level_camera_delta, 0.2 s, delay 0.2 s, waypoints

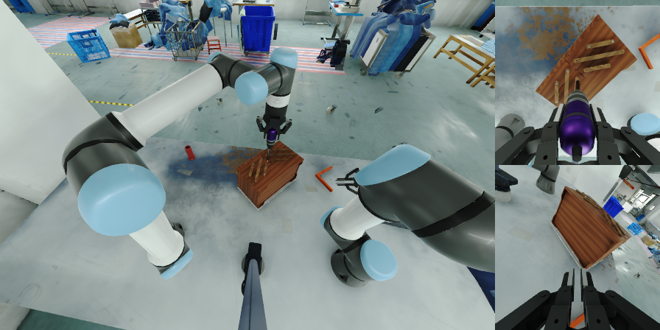R 440 663 401, -88 41 24, 0 -49 87, 9. L 99 464 503, -1 100 -1, 99 1 -15, 35. Camera 856, 0 80 60, 100 0 0

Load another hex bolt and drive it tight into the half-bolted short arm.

R585534481525479465501 L498501500501500500490
